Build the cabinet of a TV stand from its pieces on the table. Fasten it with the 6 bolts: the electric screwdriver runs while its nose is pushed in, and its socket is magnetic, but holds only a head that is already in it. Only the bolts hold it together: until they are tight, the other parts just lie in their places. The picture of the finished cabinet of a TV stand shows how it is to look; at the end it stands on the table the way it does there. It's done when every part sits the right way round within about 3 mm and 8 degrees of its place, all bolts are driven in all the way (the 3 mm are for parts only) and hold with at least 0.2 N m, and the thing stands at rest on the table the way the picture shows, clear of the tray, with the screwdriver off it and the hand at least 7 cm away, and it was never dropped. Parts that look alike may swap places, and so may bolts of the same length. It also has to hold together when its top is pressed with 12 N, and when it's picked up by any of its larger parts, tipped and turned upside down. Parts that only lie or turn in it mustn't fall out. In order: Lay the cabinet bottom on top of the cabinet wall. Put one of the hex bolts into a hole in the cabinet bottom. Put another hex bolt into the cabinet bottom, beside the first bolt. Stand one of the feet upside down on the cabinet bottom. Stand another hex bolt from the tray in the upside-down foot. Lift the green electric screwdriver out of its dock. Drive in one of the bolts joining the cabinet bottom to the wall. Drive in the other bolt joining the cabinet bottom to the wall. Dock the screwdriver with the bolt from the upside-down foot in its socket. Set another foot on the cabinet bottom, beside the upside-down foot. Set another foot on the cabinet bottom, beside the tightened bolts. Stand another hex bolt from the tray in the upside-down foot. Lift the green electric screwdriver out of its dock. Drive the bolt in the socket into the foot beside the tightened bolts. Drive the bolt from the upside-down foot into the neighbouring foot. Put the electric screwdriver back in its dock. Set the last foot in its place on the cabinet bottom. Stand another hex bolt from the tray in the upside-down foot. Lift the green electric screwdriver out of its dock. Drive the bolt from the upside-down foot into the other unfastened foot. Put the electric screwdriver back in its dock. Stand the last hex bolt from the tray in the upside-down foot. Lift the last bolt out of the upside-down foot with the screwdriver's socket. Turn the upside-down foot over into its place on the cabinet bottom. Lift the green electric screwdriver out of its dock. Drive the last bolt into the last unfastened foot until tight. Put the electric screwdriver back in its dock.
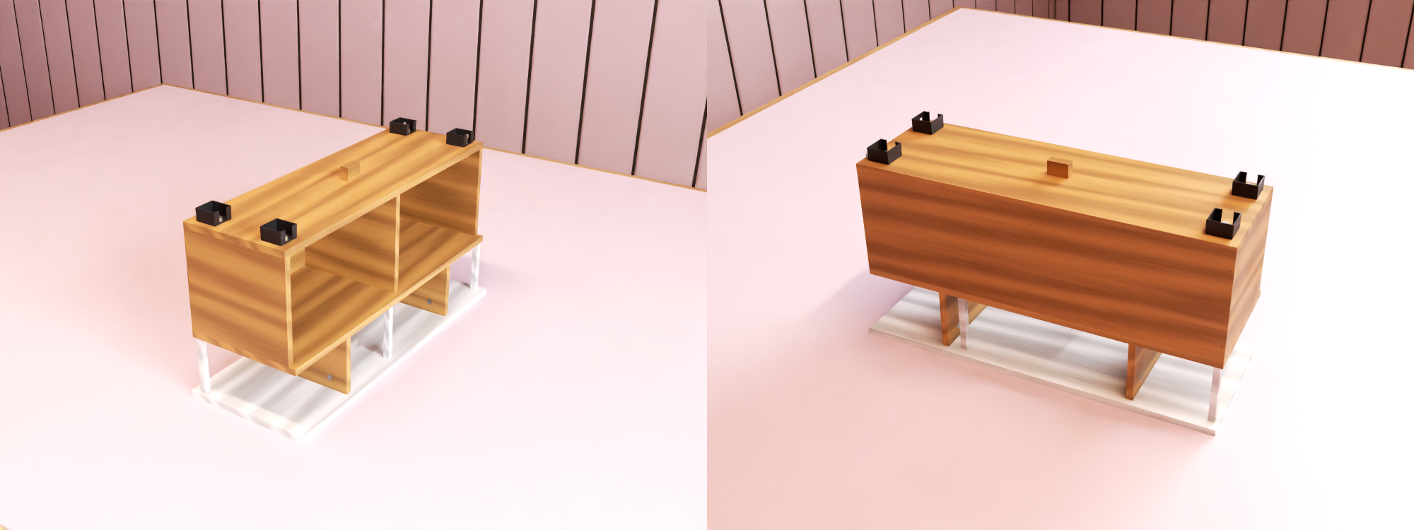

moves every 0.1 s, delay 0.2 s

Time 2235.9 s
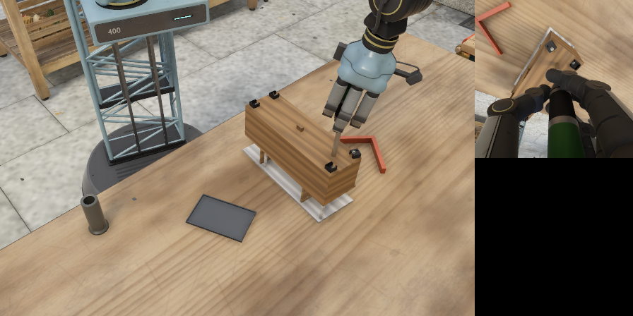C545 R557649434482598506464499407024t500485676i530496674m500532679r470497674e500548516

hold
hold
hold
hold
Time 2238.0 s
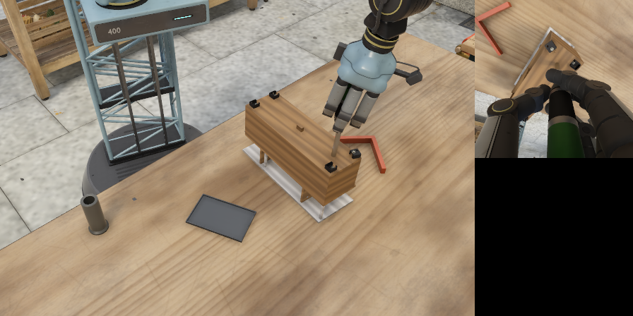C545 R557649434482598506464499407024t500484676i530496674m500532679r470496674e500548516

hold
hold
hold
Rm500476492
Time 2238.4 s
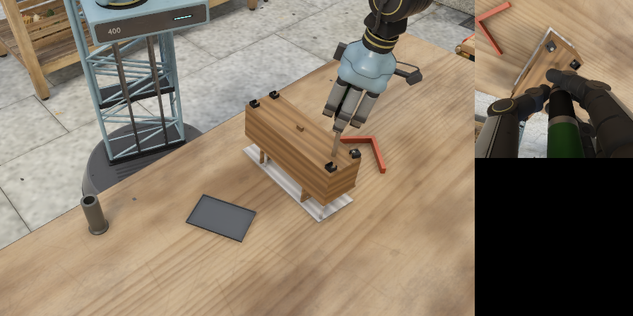C545 R557649434482598506464499407024t500484676i530496674m500532679r470496674e500548516

hold
hold
Rt500513495
hold
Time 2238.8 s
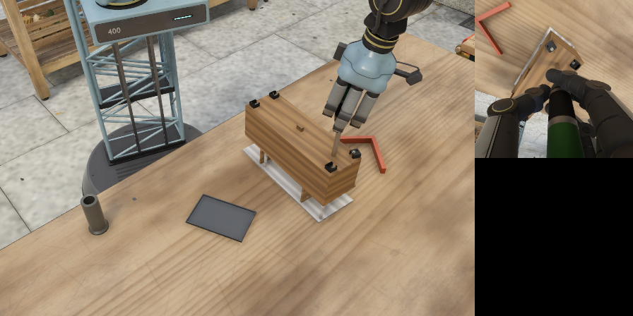C545 R557649434482598506464499407024t500484676i530496674m500532679r470496674e500548516

hold
hold
hold
hold
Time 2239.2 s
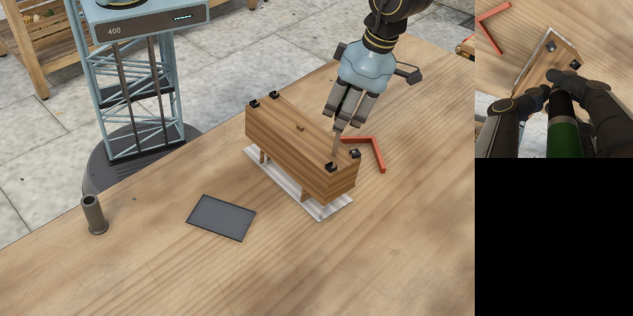C545 R557649434482598506464499407024t500484676i530496674m500532679r470496674e500548516

hold
hold
hold
hold
hold
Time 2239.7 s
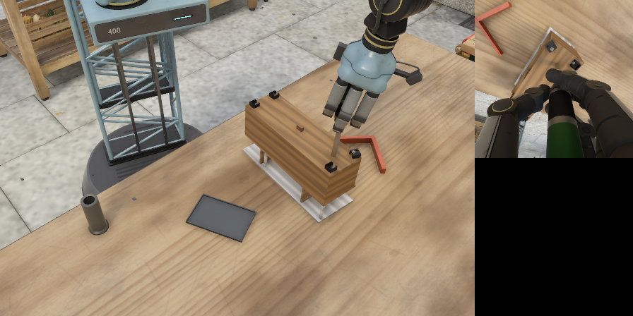C545 R557649434482598506464499407024t500484676i530496674m500532679r470496674e500548516

hold
hold
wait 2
Rt500512495
hold
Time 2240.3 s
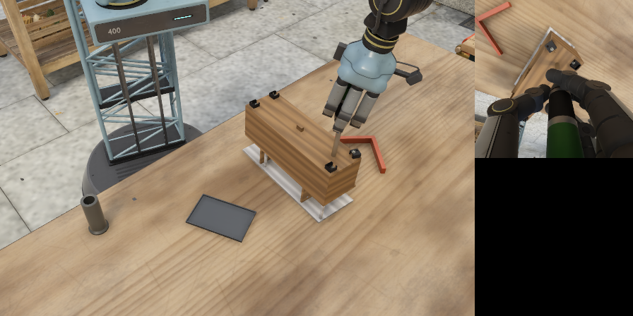C545 R557649434482598506464499407024t500484676i530496674m500532679r470496674e500548516

hold
hold
hold
hold
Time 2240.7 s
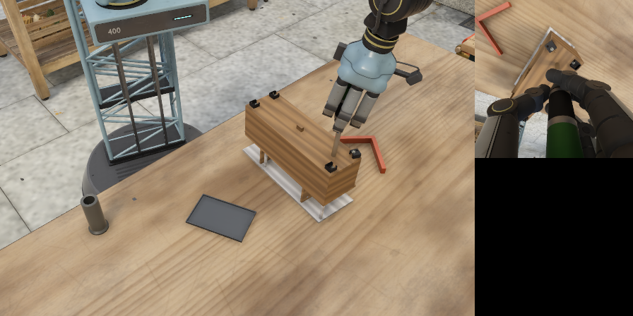C545 R557649434482598506464499407024t500484676i530496674m500532679r470496674e500548516

hold
hold
hold
hold
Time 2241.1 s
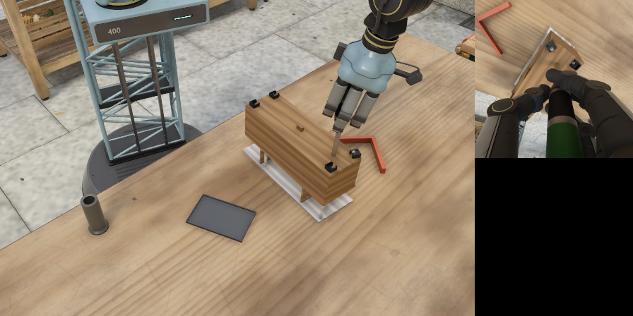C545 R557649434482598506464499407024t500484676i530496674m500532679r470496674e500548516

hold
hold
hold
hold
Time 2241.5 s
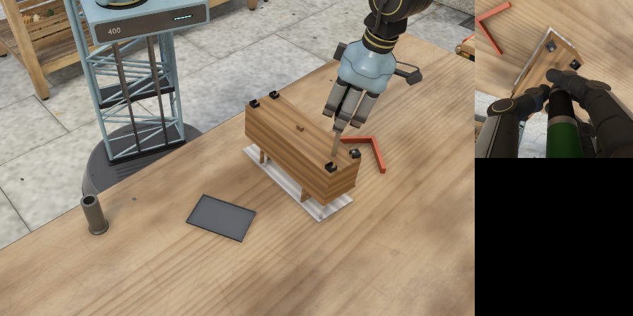C545 R557649434482598506464499407024t500484676i530496674m500532679r470496674e500548516

hold
hold
hold
hold
